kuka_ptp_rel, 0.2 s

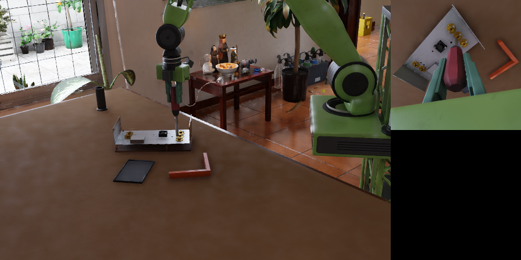R joints -4 31 129 1 20 -68, 657 45 163, 0 1 -100, -94 33 1, 28. Torso joints 632. Base. Camera 257 1571 725, 19 -90 -39, -98 -19 -4

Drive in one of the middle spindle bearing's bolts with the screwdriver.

GRIP(0.0)
